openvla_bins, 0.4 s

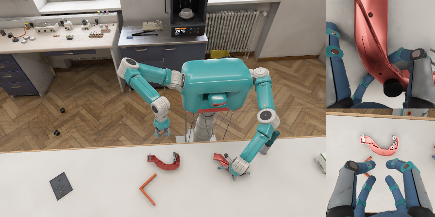R -4 132 1039, 4 68 73, 76 45 -46, 30, tips 0 -22 123, 22 0 124, 0 22 123, -23 0 124. L 443 393 1188, 15 45 88, 20 -89 42, 37, tips 0 26 112, 88 0 115, 0 -24 109, -88 0 115. Base. Camera 1930, -4 -67 -74

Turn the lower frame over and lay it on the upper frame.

128 128 128 128 128 128 61 128 128 128 128 128 128 128 128 128 128 128 128 128 109 107 128 128 128 44 128 128 128 124 128 130 128 128 128 130 128 129 128 128 128
